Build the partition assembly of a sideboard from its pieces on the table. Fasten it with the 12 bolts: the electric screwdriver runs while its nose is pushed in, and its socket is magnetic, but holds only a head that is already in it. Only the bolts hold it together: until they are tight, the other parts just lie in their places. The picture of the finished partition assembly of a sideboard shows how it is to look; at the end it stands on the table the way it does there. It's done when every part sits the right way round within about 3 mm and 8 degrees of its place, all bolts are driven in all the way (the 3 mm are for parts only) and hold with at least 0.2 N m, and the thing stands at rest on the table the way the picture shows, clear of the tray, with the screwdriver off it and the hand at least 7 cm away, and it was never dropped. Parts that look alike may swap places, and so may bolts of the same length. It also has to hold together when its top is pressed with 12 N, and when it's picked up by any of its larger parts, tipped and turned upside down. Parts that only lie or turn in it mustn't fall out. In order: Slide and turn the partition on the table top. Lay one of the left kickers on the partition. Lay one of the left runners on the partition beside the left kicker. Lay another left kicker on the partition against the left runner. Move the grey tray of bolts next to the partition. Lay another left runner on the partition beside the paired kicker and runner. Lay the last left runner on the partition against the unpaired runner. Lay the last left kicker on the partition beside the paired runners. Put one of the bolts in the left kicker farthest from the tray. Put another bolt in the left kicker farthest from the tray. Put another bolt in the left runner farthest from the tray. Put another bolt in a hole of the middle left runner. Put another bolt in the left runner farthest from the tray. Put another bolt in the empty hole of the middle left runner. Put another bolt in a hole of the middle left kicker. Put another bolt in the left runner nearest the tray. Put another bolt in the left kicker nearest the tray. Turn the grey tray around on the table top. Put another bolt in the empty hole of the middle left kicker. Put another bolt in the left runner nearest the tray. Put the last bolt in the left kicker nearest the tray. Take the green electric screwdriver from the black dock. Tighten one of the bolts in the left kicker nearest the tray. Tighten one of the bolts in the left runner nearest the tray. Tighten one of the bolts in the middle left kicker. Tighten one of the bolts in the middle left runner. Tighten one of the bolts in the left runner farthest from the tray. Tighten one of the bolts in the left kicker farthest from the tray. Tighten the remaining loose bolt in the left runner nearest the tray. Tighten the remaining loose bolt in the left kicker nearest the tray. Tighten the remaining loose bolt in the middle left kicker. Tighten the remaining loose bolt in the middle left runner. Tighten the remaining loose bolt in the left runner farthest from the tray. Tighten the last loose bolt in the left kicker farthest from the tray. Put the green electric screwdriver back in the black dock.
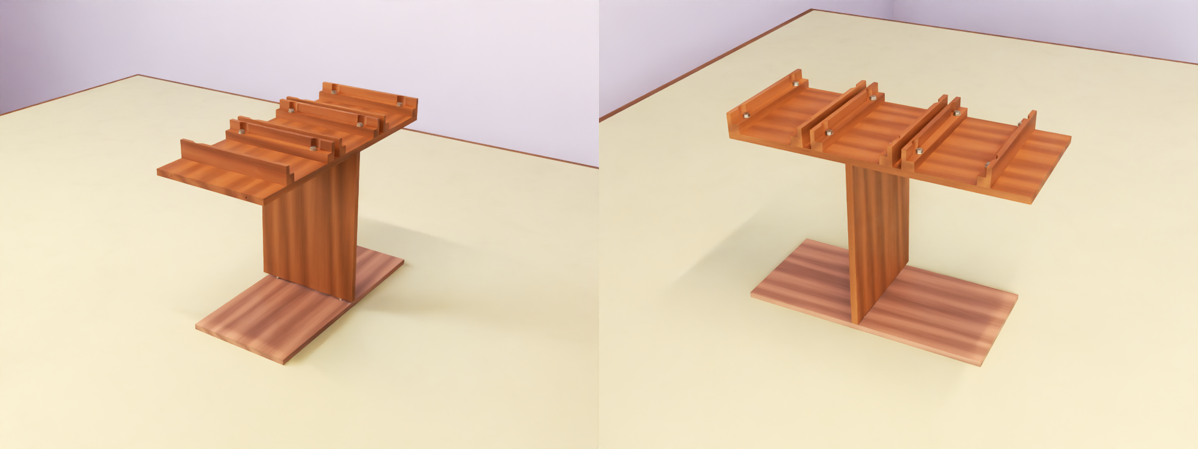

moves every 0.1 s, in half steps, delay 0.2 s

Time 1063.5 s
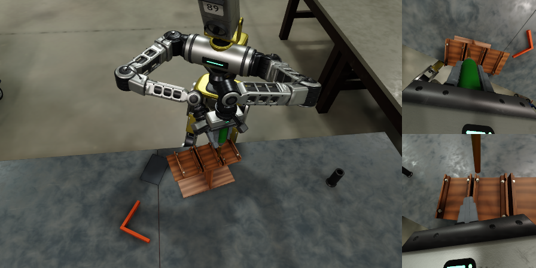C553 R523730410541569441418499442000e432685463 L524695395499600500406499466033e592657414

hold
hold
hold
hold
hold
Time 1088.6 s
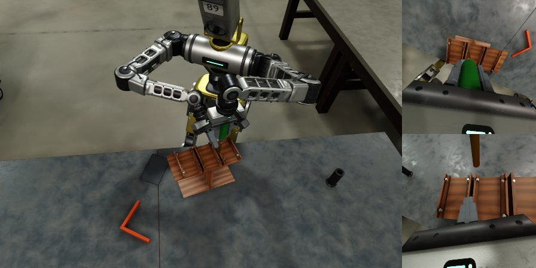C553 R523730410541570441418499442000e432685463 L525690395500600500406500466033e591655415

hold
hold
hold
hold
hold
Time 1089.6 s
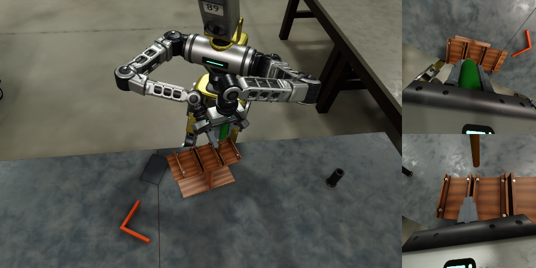C553 R523730410541570441418499442000e432685463 L525690395500600500406500466033e591655415

hold
hold
hold
hold
hold
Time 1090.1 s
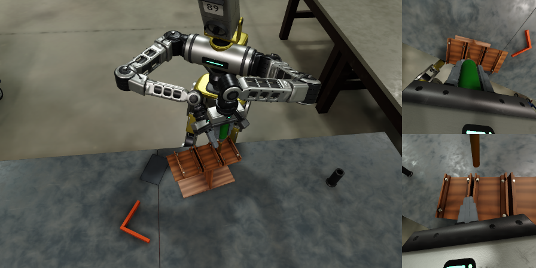C553 R523730410541570441418499442000e432685463 L525690395500600500406500466033e591655415

hold
hold
hold
hold
hold
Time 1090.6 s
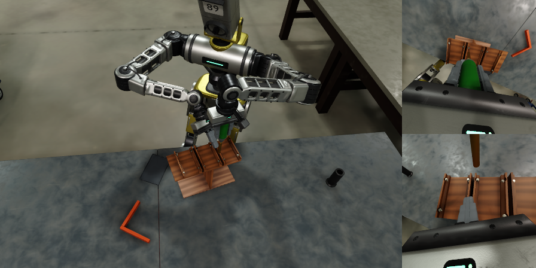C553 R523730410541570441418499442000e432685463 L525690395500600500406500466033e591655415

hold
hold
hold
hold
hold
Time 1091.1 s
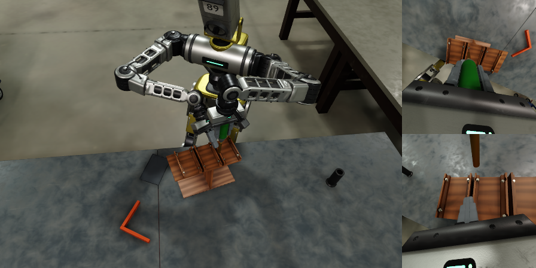C553 R523730410541570441418499442000e432685463 L525690395500600500406500466033e591655415

hold
hold
hold
hold
hold
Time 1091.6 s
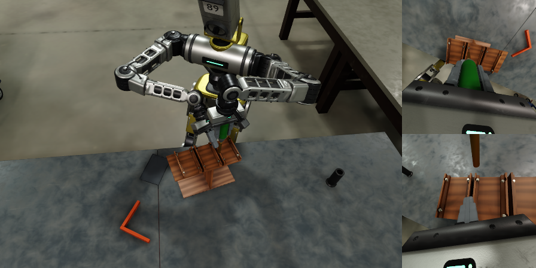C553 R523730410541570441418499442000e432685463 L525690395500600500406500466033e591655415

hold
L499500498
L499506498
L502514499
L502524499
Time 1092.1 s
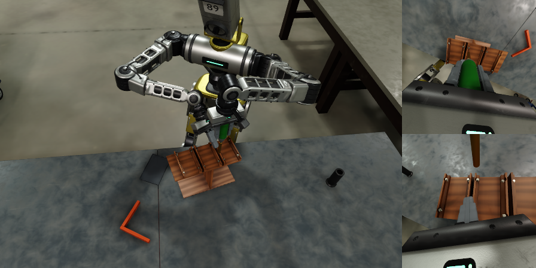C553 R523730410541570441418499442000e432685463 L525690395500600500406500466033e591655415

L501530497
L501532497
L501532497
L500526500
L500522500
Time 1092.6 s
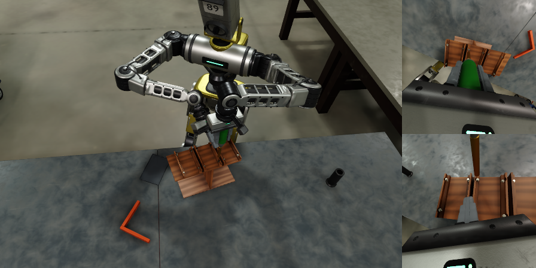C553 R523730410541570441418499442000e432685463 L525698395500600500406500466033e593658414

L500516500
L500510500
L501508497
L501508497
L501506497
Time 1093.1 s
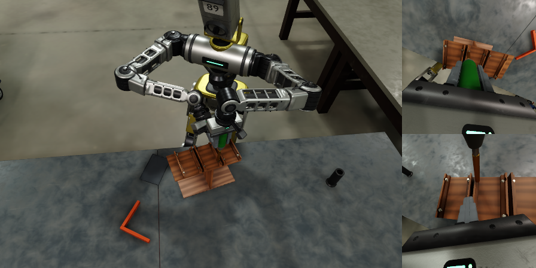C553 R523730410541570441418499442000e432685463 L525703395500600500406500466033e594660413

hold
hold
L499508498
hold
hold
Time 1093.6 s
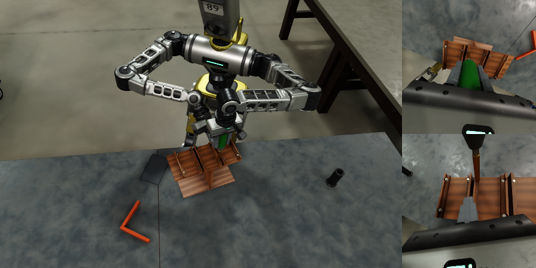C553 R523730410541570441418499442000e432685463 L525703395500600501406500466033e594661413

L501508497
hold
hold
hold
hold
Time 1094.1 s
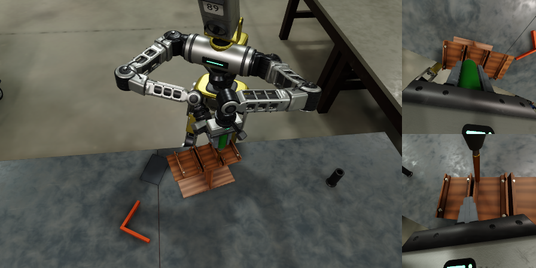C553 R523730410541570441418499442000e432685463 L525704395500600501406500466033e594661413

hold
L501508497
R500512500
hold
L501508497
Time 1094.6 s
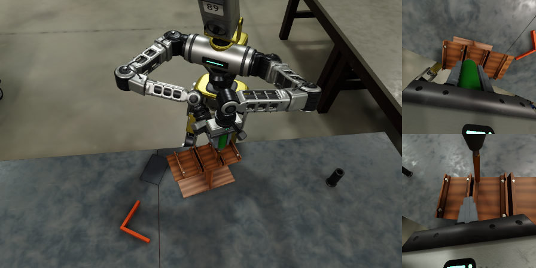C553 R523730410541570441418499442000e432685463 L525704395499600500406500466033e594661413

L501510497
L499510498
L501512497
hold
hold
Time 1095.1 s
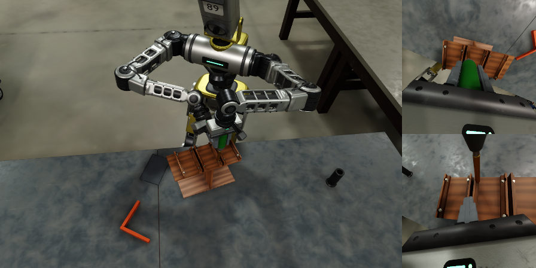C553 R523730410541569441418499442000e432685463 L525704395500600501406500466033e593661413

hold
L499510498
hold
hold
hold
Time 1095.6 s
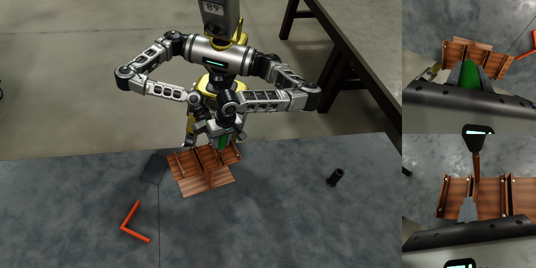C553 R523730410541569441418499442000e432685463 L525704395500600501406500466033e594661413

hold
hold
hold
hold
hold
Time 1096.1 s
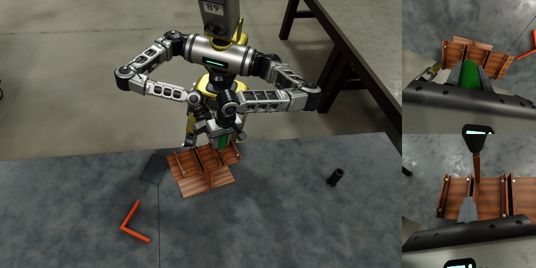C553 R523730410541569441418499442000e432685463 L525704395499600501406500466033e594661413

hold
hold
hold
hold
hold
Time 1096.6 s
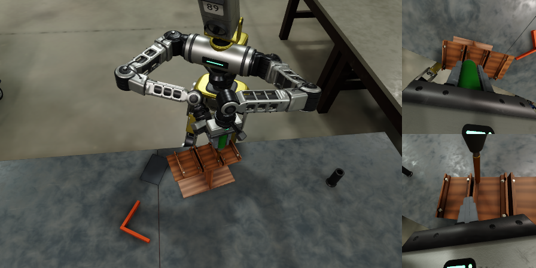C553 R523730410541570441418499442000e432685463 L525704395499600501406500466032e594661413

hold
hold
hold
hold
hold
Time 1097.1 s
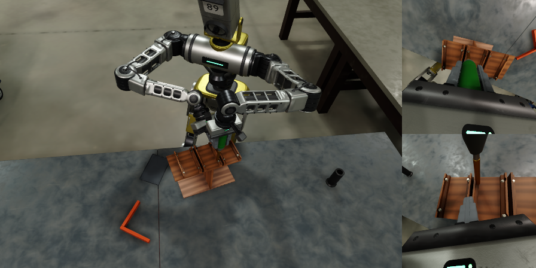C553 R523730410541570441418499442000e432685463 L525705395499600501406500466033e594661413

hold
hold
hold
hold
hold
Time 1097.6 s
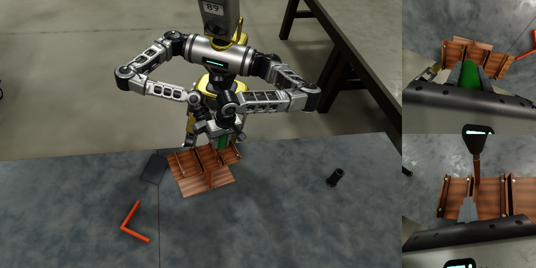C553 R523730410541570441418499442000e432685463 L525705395499600501406500466033e594661413

hold
hold
hold
hold
hold
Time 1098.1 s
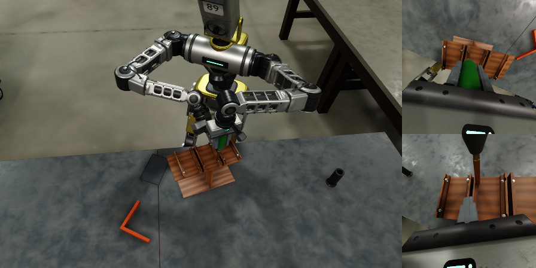C553 R523730410541570441418499442000e432685463 L525705395499600501406500466033e594661413

hold
hold
hold
hold
hold
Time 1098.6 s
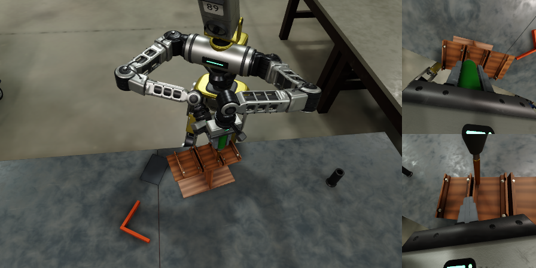C553 R523730410541570441418499442000e432685463 L525705395499600501406499466033e594661413

hold
hold
hold
hold
hold
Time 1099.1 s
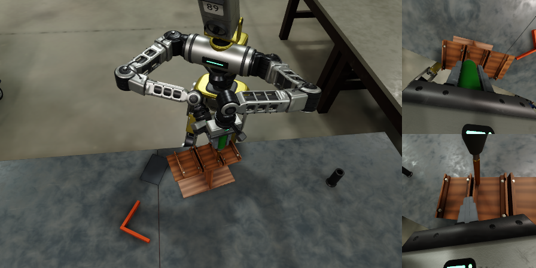C553 R523730410541570441418499442000e432685463 L525705395499600501406499466033e594661413

hold
hold
hold
hold
hold
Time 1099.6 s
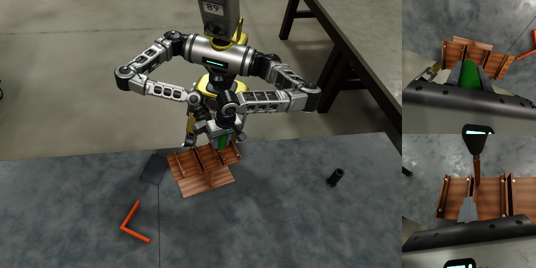C553 R523730410541570441418499442000e432685463 L525705395499600501406499466033e594661413

hold
hold
hold
hold
hold
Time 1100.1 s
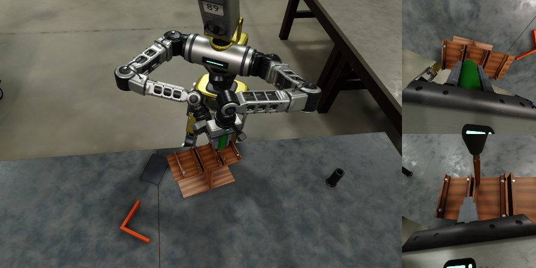C553 R523730410541570441418499442000e432685463 L525705395499600501406499466033e594661413

hold
hold
hold
hold
hold
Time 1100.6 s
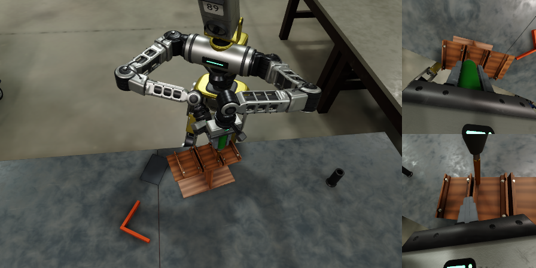C553 R523730410541570441418499442000e432685463 L525705395499600501406499466033e594661413

hold
hold
hold
hold
L501508497
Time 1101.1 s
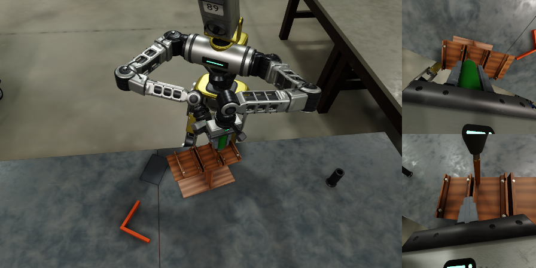C553 R523730410541570441418499442000e432685463 L525705395499600501406499466033e594661413

hold
L502508499
hold
L503508496
L503504496
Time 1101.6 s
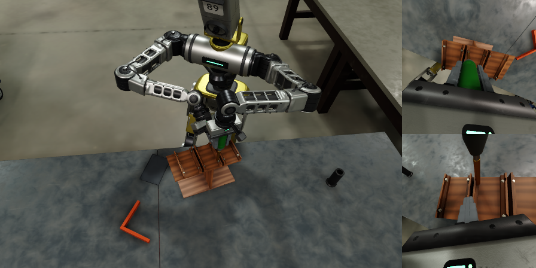C553 R523730410541570441418499442000e432685463 L525705395499600501406500466033e594662413

hold
L501506497
hold
hold
hold
